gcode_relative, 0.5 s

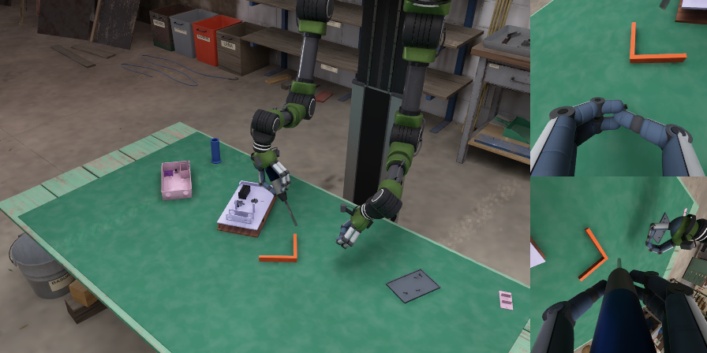R 553 14 234, 5 62 -79, -28 76 58, 26, tips 0 -21 144, 12 23 146, -12 21 146. L 509 244 95, 52 -33 -79, -74 -64 -21, 0, tips 0 3 128, 12 -3 130, -12 -3 130. Base. Camera 1633 964 1231, -61 -57 -55, -68 73 -1

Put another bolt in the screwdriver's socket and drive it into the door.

T1 G91 G1 X0.0 Y0.0 Z0.0 A0.0 B0.0 C0.0 S11.0
T2 G91 G1 X5.7 Y-28.8 Z8.9 A-8.1 B7.9 C5.2 S0.0
